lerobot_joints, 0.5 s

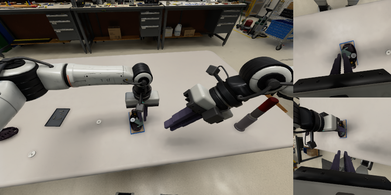R joints 96 59 -94 131 -74 56 68, 340 -72 181, 0 57 -82, 0 -82 -57, 15. L joints 86 17 -97 92 -95 82 -97, 445 32 53, 0 1 -100, -13 99 1, 10. Torso joints 316. Base. Head 2 47. Camera 150 3 525, 68 2 -73, 3 -100 0
{"right_j1.pos": 95.9, "right_j2.pos": 59.4, "right_j3.pos": -93.7, "right_j4.pos": 130.9, "right_j5.pos": -74.4, "right_j6.pos": 56.1, "right_j7.pos": 67.6, "right_grip.pos": 11, "left_j1.pos": 85.9, "left_j2.pos": 16.6, "left_j3.pos": -97.2, "left_j4.pos": 91.8, "left_j5.pos": -94.7, "left_j6.pos": 82.4, "left_j7.pos": -96.7, "left_grip.pos": 8, "t1.pos": 316.4, "forward.pos": 0.0, "left.pos": 0.0, "turn_left.pos": 0.0, "pan.pos": 1.9, "tilt.pos": 47.2}

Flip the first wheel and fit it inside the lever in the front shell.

{"right_j1.pos": 95.9, "right_j2.pos": 59.4, "right_j3.pos": -93.6, "right_j4.pos": 130.9, "right_j5.pos": -74.4, "right_j6.pos": 56.1, "right_j7.pos": 67.7, "right_grip.pos": 11, "left_j1.pos": 90.2, "left_j2.pos": 24.0, "left_j3.pos": -94.1, "left_j4.pos": 99.7, "left_j5.pos": -90.5, "left_j6.pos": 86.6, "left_j7.pos": -91.5, "left_grip.pos": 31, "t1.pos": 316.4, "forward.pos": 0.0, "left.pos": 0.0, "turn_left.pos": 0.0, "pan.pos": 1.9, "tilt.pos": 47.2}
